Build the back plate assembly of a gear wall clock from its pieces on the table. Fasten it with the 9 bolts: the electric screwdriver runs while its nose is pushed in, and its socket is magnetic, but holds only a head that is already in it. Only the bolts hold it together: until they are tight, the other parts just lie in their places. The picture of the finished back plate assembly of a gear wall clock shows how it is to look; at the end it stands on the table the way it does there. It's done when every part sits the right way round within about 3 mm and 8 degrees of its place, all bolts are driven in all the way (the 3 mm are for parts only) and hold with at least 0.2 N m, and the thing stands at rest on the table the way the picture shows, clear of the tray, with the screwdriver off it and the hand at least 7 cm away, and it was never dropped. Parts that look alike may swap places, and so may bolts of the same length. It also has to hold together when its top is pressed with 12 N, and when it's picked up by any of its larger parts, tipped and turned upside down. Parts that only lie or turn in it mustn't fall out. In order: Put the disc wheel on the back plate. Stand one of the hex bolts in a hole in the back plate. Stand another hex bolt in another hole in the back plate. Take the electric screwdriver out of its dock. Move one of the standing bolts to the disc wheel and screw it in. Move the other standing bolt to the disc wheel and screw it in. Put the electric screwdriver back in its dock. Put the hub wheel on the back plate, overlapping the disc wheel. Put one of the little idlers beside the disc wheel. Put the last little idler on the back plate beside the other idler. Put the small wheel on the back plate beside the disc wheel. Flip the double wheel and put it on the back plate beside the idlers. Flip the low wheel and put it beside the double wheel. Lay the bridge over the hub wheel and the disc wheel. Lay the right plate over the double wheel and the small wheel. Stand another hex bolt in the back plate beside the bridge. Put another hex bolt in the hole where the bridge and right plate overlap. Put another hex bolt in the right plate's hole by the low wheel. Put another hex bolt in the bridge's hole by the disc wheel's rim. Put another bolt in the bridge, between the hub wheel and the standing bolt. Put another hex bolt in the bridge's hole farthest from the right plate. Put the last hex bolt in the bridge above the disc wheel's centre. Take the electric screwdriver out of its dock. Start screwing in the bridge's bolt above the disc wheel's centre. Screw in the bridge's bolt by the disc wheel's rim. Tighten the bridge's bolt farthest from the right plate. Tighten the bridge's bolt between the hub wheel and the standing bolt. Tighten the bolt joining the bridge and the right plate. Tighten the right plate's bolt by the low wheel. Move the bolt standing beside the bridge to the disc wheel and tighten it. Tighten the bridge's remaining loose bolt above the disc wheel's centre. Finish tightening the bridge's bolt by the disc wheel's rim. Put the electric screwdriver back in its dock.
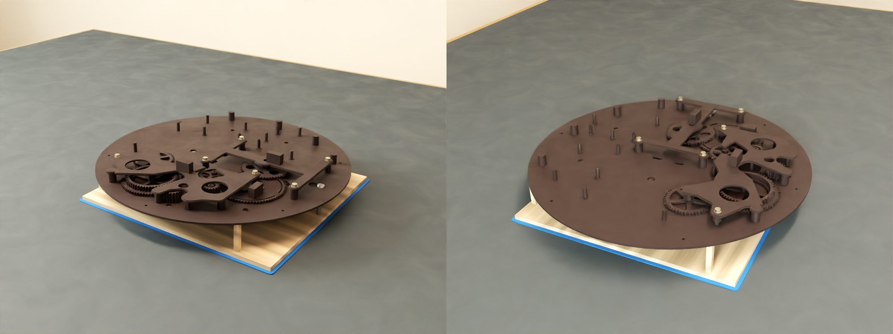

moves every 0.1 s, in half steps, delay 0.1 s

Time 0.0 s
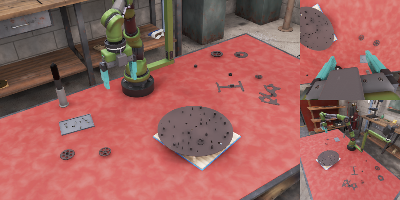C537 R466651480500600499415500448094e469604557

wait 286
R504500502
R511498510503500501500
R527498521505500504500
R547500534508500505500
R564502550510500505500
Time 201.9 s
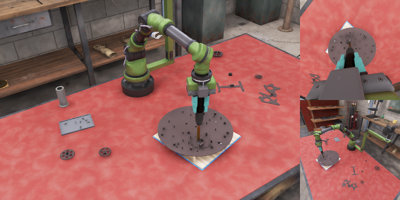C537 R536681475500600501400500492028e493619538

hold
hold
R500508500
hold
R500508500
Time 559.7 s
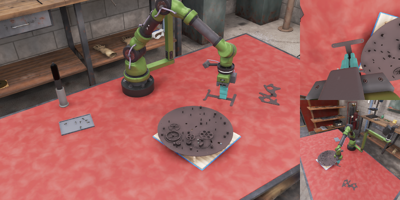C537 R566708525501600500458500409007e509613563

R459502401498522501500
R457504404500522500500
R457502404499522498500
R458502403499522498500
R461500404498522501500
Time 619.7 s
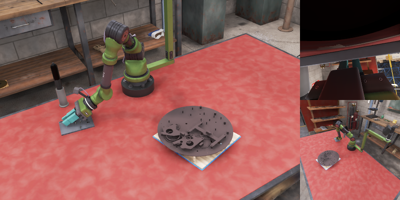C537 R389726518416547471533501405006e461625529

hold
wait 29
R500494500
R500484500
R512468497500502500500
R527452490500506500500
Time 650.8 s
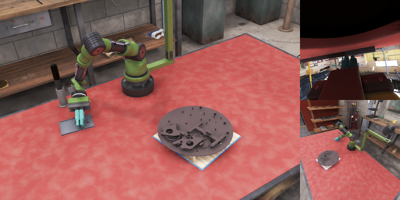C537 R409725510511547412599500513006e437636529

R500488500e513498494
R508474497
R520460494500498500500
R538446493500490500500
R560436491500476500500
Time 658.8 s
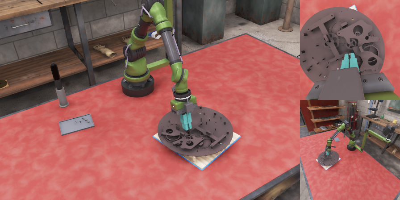C537 R526715489512597478413500451006e495609556

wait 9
R502502499
hold
R502502499
hold
hold
hold
hold
hold
R500502500
R500504500
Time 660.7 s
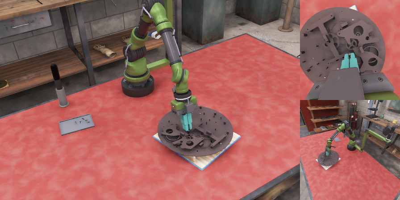C537 R526715488512597478413500451006e496609555

R498504501500500500514
R498504501500500500511
hold
hold
hold
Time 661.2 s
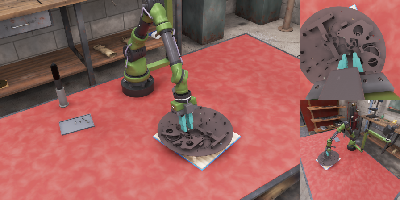C537 R526716489512597478413500451020e496610555

hold
hold
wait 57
R500494500
R499484498
R491472501
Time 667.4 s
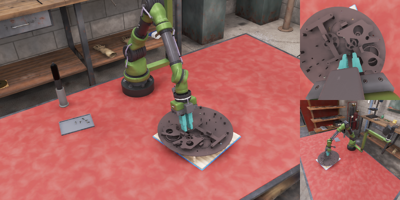C537 R526714488512597478413500451017e495609556

R479464504500502500500
R460468511500512500500
R442482517500526500500
R428492524500542500500
R419496532500558500500
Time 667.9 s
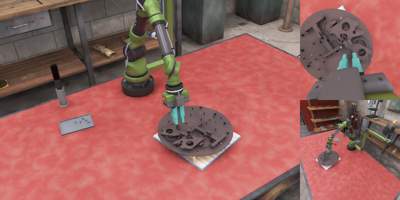C537 R513708492508597476405500469017e489604563

R414500535503568501500
R411500535503574501500
R411500535500578500500
R413502538500578500500
R416500539501578502500
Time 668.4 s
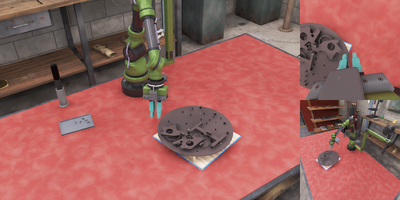C537 R489708502492597477407501537017e483600572

R420498538501578502500
R422496537501578502500
R418498535501578502500
R417500533502578499500
R414504533501578494500
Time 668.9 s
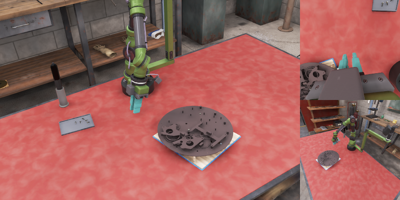C537 R467707512480597489456501590017e477599576

R418502530503576486500
R423500527504576472500
R428500521500574458500
R430500513493574448500
R430498506484572444500e489512445
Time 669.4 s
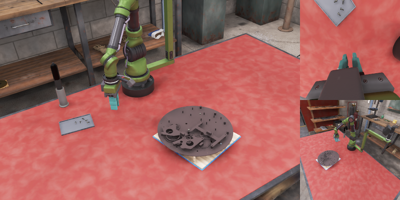C537 R446708519508600497527501596017e473600571

R432498500474572448500
R429500495466572450500
R423506494460572454500
R418516493454572460500
R412536491448574466500e392560421
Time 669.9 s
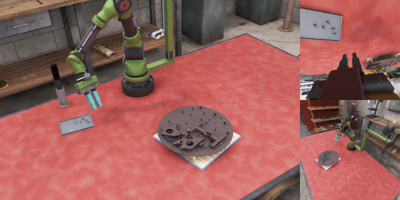C537 R425709519534579450582500557017e458606553

R410548492446570475500e384590410
R418550497453560485500e395602419
R437544502465548493500e417594443
R464534503479530497500e449566468
R485522502490514499500
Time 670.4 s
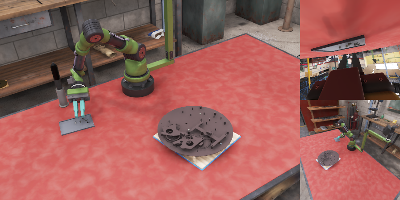C537 R406722519508548413600500509017e433629536

R496510500
hold
R502500499500500500500
hold
hold
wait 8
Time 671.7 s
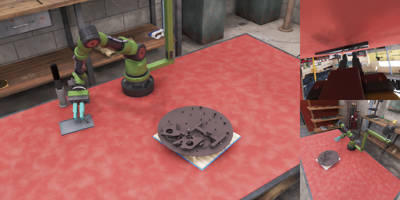C537 R406722518507547412600501508017e432631536

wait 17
R500500500500500500495
hold
hold
R500500500500500500505
hold
R501504502e500510493
R504508502
R506508501e500516486
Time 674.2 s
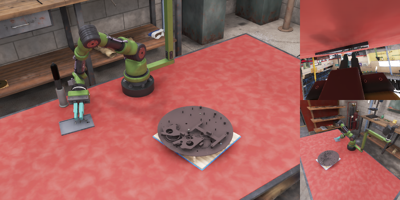C537 R406723519507547412600500508012e432632534

R503506501
R500506500e502518485
R499506498
R502506499e503518486
R500506500e503518486
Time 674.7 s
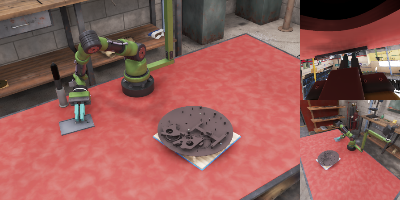C537 R407725519507547412600500508012e433636531

Re503516486
R502502499
Re503510493
hold
hold
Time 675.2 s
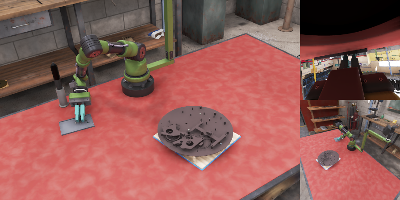C537 R407725519507547412600500508012e434639528

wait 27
Re500506496
R498502501e502512492
hold
hold
hold
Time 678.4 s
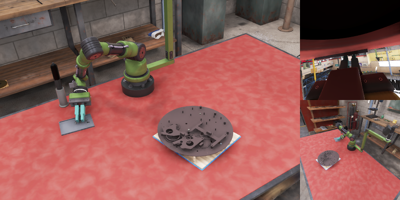C537 R407726519507547412600500508012e434640527

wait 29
Re503508493
hold
R498500501e503510493
hold
hold
hold
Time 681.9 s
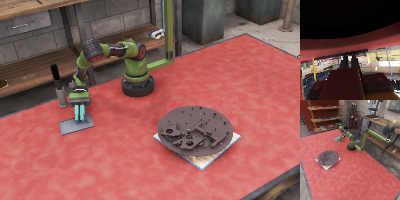C537 R407726519507547412600500508012e435642526

hold
hold
hold
hold
hold
hold
hold
hold
hold
hold
hold
hold
hold
hold
hold
hold
hold
hold
hold
hold
hold
hold
hold
hold
hold
hold
R500500500500500500488
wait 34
R500494500
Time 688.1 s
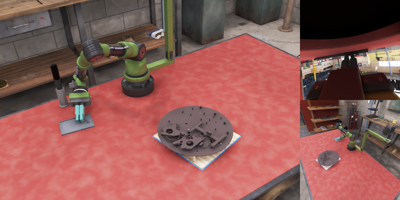C537 R407726519507547412600500508006e435642526

R502486499
R510468496
R520452494500498500500
R540440492500488500500
R562434490499476498500
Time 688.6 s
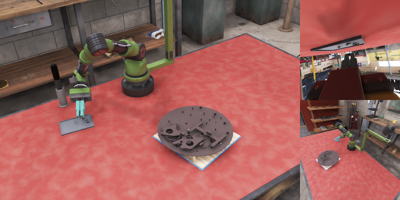C537 R413714517512548413599501514006e443632528

R579442486499460498500
R588458483500442500500
R592474485500430500500e525468525
R593486487499424498500
R591494488499422498500
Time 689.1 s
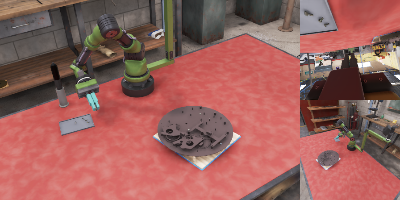C537 R438705513559547435574500567006e453620535

R586498491500422500500
R583500493500424500500
R581498494500424500500
R579498495498424501500e532506487
R577500494499424503500
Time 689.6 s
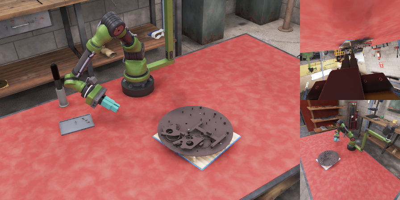C537 R458705511586548485517501599006e459620534

R573502492500424514500
R566504492495426529500
R562508490484426546500
R560510486473426555500
R559510482461426558500
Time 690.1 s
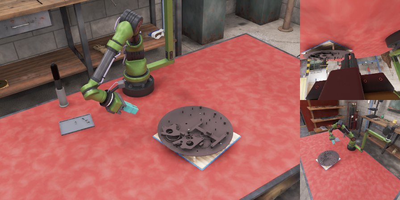C537 R476706509557575534447501585006e480616538

R560510479450426555500
R563508472442426546500
R566506466436426538500e543468596
R565504464435430529500
R561504466438436518500
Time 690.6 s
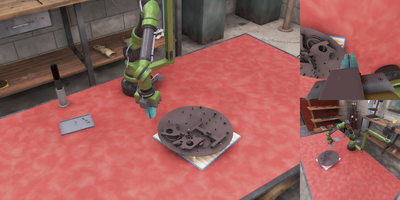C537 R494708500503600503405502530006e496606562

R550512474449450509500
R536520482464466503500
R520524490482480502500
R507522496
R501514497
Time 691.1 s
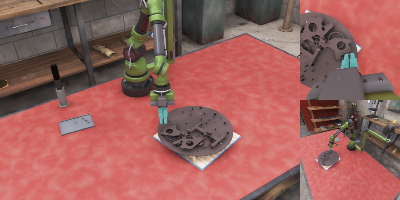C537 R502713496501597475400502501006e496605567

R500504500499500498500
R500500500
R500500500500500500500
hold
hold
